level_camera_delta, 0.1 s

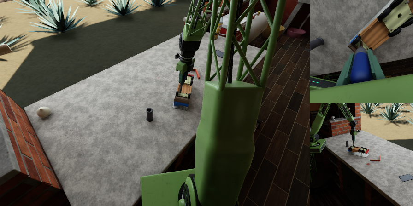R 173 543 676, 1 100 -2, 70 1 71, 33. Base. Head -8 48. Camera 739, 0 74 67, 100 0 0

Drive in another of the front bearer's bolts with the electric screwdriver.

R500504500500500500467 E501500
